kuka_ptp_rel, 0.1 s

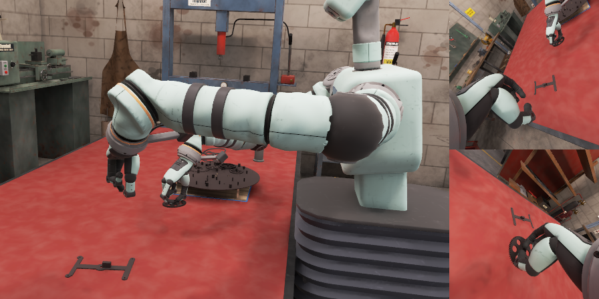R joints 63 12 -51 87 64 -83 40, 491 118 92, 1 0 -100, 58 82 0, 1, tips 15 30 90, 15 50 91, 5 38 53. L joints 36 94 -24 90 139 -74 -22, 490 443 231, 0 0 -100, -70 71 0, 7, tips 14 -25 90, 15 -53 91, 5 -37 62. Torso joints 219. Base. Camera 209 1106 501, 16 -96 -25, -98 -17 5

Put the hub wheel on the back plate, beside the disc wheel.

R: PTP_REL {A1 -0.80, A2 1.82, A3 0.43, A4 1.79, A5 0.81, A6 -0.18, A7 -0.57}
R: GRIP(0.0)
L: GRIP(7.0)
